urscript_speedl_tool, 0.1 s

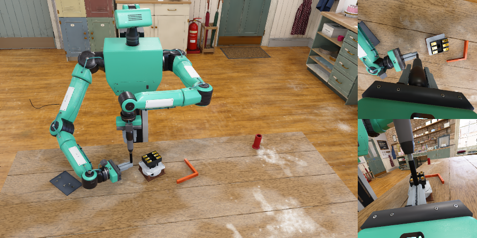R -193 1041 1041, 81 7 58, 58 0 -81, 2. L -186 880 1048, 0 100 -1, 99 0 17, 35. Base. Camera 1166, 3 58 81, 100 -5 0

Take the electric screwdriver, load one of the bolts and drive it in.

speedl(in_tool([0.000, 0.000, 0.000, 0.00, 0.00, 0.00]), a=5) # right
rq_move(254) # right
speedl(in_tool([0.000, 0.000, 0.000, 0.00, 0.00, 0.00]), a=5) # left
rq_move(197) # left
set_base([0.000, 0.000, 0.00])
